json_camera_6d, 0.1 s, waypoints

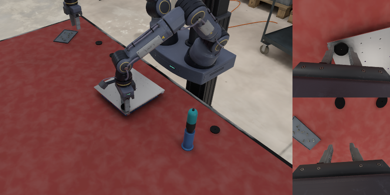R -383 -393 1504, 0 74 67, 64 51 -57, 46. L -90 31 1186, 0 74 67, -38 -62 68, 40. Base. Camera 872, 0 -74 -67
{"right": {"position": [-0.383, -0.393, 1.504], "rotation": [0.770, -0.428, 0.473, 0.638, 0.512, -0.574], "gripper": 0.046}, "left": {"position": [-0.090, 0.031, 1.186], "rotation": [-0.924, 0.257, -0.283, -0.382, -0.621, 0.684], "gripper": 0.040}, "base": [0.000, 0.000, 0.000]}

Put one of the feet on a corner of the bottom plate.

{"right": {"position": [-0.383, -0.393, 1.504], "rotation": [0.770, -0.428, 0.473, 0.638, 0.513, -0.574], "gripper": 0.046}, "left": {"position": [-0.090, 0.031, 1.186], "rotation": [-0.920, 0.263, -0.291, -0.392, -0.619, 0.680], "gripper": 0.054}, "base": [0.000, 0.000, 0.000]}
